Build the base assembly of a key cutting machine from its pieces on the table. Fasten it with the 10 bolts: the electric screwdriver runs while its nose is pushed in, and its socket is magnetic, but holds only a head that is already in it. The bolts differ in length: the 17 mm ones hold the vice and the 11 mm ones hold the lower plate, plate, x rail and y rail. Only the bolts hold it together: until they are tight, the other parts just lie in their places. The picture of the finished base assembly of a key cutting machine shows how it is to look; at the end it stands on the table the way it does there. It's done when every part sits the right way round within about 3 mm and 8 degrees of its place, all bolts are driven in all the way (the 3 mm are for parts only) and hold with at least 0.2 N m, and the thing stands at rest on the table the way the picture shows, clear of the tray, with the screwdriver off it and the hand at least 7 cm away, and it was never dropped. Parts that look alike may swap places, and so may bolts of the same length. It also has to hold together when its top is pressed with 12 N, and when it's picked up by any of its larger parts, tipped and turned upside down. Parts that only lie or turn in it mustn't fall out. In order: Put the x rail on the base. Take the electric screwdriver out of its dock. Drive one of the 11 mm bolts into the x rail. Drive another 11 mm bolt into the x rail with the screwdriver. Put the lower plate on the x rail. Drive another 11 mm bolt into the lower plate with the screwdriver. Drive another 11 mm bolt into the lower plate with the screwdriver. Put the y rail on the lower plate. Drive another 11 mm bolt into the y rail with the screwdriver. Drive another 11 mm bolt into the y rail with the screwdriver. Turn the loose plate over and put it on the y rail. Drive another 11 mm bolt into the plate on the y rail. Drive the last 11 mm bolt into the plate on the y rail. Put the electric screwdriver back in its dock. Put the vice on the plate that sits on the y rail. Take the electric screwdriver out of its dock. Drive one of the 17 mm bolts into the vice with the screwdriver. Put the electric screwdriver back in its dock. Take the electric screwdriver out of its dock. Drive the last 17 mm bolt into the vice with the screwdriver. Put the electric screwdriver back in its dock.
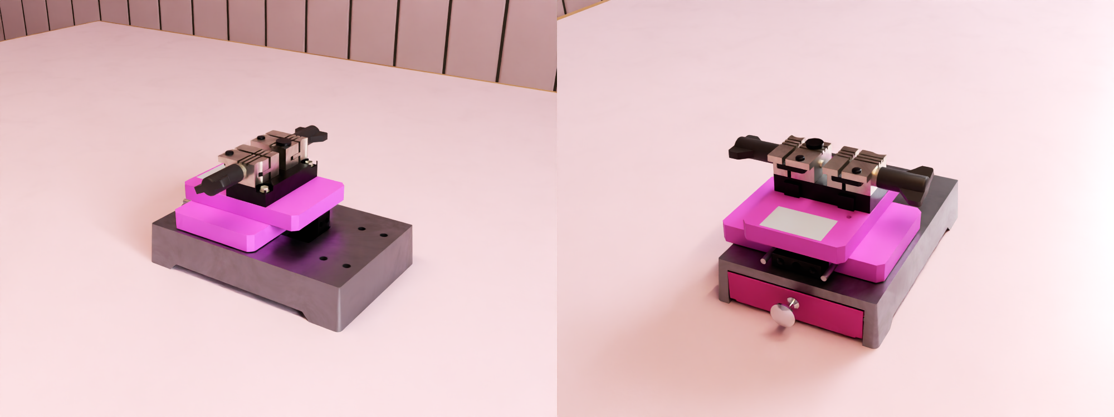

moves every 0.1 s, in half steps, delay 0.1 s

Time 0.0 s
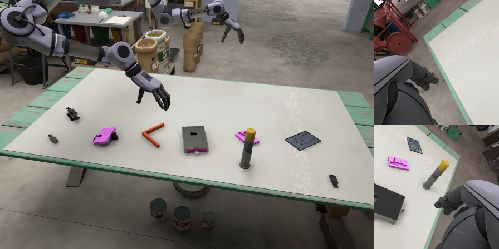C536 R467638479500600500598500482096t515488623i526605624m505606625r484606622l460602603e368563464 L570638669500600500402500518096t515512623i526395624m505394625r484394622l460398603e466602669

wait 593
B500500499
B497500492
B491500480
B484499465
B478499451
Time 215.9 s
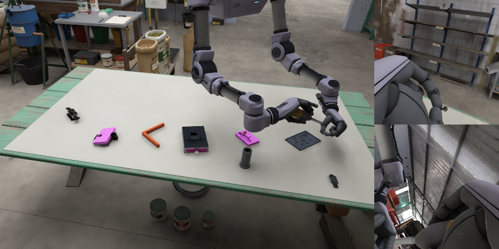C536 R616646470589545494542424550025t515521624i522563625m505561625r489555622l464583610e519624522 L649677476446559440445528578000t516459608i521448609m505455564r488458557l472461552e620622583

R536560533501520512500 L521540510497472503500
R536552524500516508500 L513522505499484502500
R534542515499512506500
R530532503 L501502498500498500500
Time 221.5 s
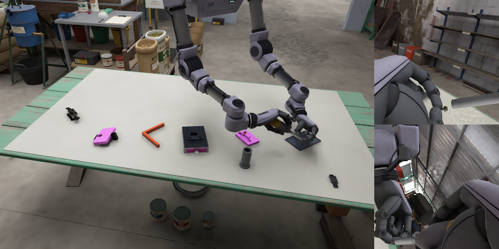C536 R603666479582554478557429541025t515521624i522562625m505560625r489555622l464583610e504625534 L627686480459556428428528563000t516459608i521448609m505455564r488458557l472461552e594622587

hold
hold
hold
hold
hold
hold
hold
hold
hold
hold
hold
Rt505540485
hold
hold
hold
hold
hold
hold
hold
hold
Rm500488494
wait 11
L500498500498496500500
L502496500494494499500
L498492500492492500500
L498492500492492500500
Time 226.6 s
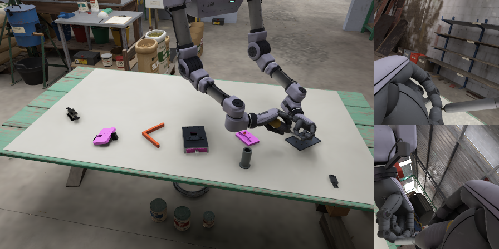C536 R603666479582554478558429541025t515521624i522562625m505560625r489555622l464583610e504625534 L626684479463551423424531557000t516459608i521448609m505456566r488458558l472461553e592624589

L498498500r500500501
hold
L500500500m500501501
L500502498
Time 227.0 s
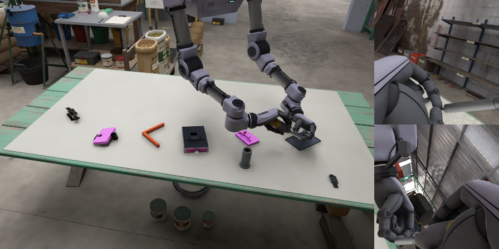C536 R603666479582554478557429541025t515521624i522562625m505560625r489555622l464583610e504625534 L625684479463551423424531557000t516459608i521448609m505456566r488458559l472461554e591624589

Lr500501501
Ri498474488 L500500498
L501498498l500501501
L501496498
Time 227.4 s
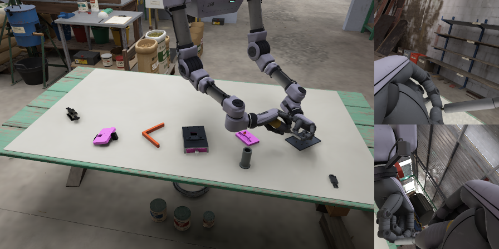C536 R603666478581554478558429541025t515521624i522562625m505560625r489555622l464583610e504625534 L625684479463551423424531557000t516459608i521448610m505456567r488459560l472461554e592624589

L502496500
L502496501
L500498502
L499500502
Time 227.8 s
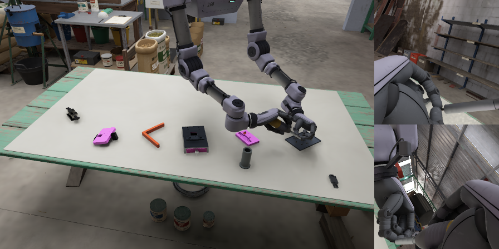C536 R603666479582553478557429541025t515521624i522563625m505560625r489555622l464583610e504625534 L626683479463551423424531557000t516459608i521448610m505456567r488459560l473462555e591624589

L499502502
L498504500
Rt504540485 L498504499
L499502496
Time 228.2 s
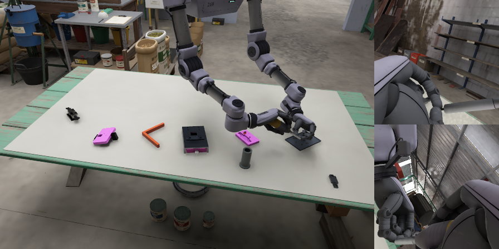C536 R603666479582554478557429541025t515521624i522562625m505560625r489555622l464583610e504625534 L625684479463551423424531557000t516459608i521448610m505456567r488459560l473462555e591624589

hold
Rt505540485 L501500496
L501498498
L500496500
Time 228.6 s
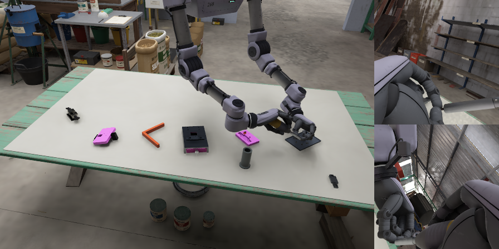C536 R603666478581554478558429541025t514521624i522562625m505560625r489555622l464583610e504625534 L625684479463551423424531557000t516459608i521448610m505456567r488459560l473462555e592624589

hold
Rt506540485 L498498500
hold
hold
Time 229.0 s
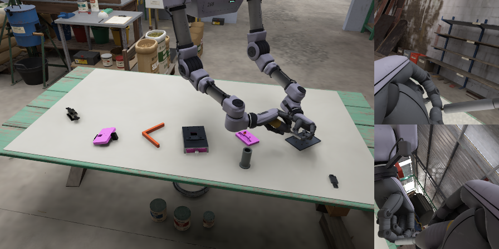C536 R603666479582554478558429541025t514521624i522562625m505560625r489555622l464583610e504625534 L625684479463551423424531557000t516459608i521448610m505456567r488459560l473462555e591624589

hold
hold
hold
L501502498
L502502500
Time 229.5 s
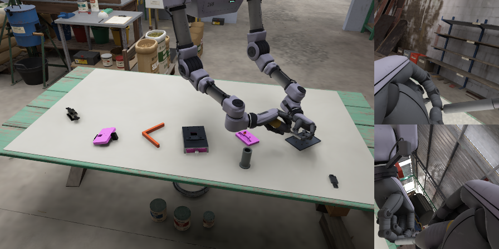C536 R603666479582554478558429541025t515521624i522562625m505560625r489555622l464583610e504625534 L625684479463551423424531557000t516459608i521448610m505456567r488459560l473462555e591624589

L504502501
hold
L502500500
hold
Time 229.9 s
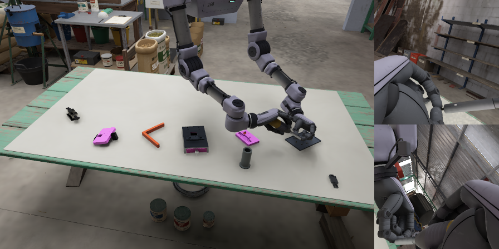C536 R603666479582554478558429541025t515521624i522562625m505560625r489555622l464583610e504625534 L626684479463551423424531557000t516460608i521448610m505456567r488459560l473462555e592624589

hold
hold
hold
hold
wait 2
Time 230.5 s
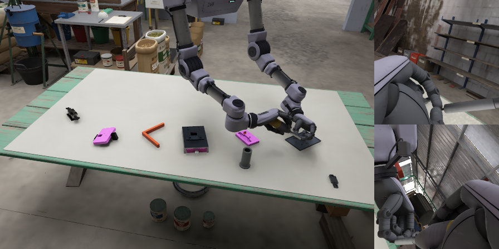C536 R603666479582554478558429541025t515521624i522562625m505560625r489555622l464583610e504625534 L626684479463551423424531557000t516460608i521448610m505456567r488459560l473462555e592624589

hold
hold
hold
hold
hold
Rm500488495
hold
hold
hold
Lt500498499
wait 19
Rm500488494
hold
hold
hold
hold
hold
hold
hold
hold
hold
hold
hold
Lt500499499i500501499
Lt500499500i500501500
Lt500501500i500499500
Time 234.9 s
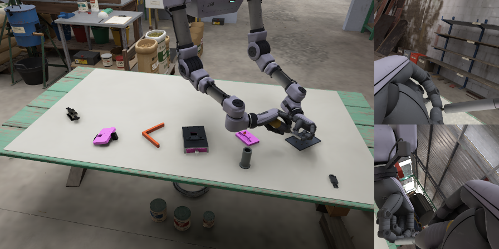C536 R603666479582554478558429541025t515521624i522562625m505560625r489555622l464583610e504625534 L626684479463551423424531557000t516460608i521448610m505456567r488459560l473462555e592624589

hold
L500502498t500502500i500498500
Lt500502500i500498500
Lt500505500i500495500
